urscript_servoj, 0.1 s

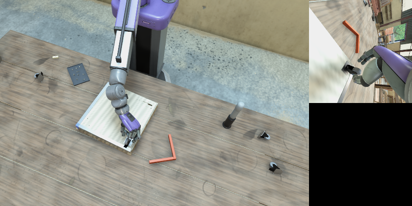R joints -15 76 166 37 -43 -98, 753 267 94, 48 -6 -87, 12 99 -1, 42, tips 15 18 122, 23 76 123, 6 76 123, -9 31 78, -18 32 70. Torso joints 690. Base. Camera 1148 484 1107, -51 -14 -85, -35 93 5
servoj([-0.2688, 1.3325, 0.166, 0.6402, -0.7440, -1.7067])
rq_move(139)
set_thumb([0.015, 0.018, 0.122])
set_index([0.023, 0.076, 0.123])
set_middle([0.006, 0.076, 0.123])
set_ring([-0.009, 0.031, 0.078])
set_little([-0.018, 0.032, 0.070])
set_torso([0.690])
set_base([0.000, 0.000, 0.0000])

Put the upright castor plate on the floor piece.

servoj([-0.2627, 1.3700, 0.165, 0.6205, -0.7786, -1.6811])
set_thumb([0.015, 0.019, 0.121])
set_little([-0.018, 0.033, 0.071])
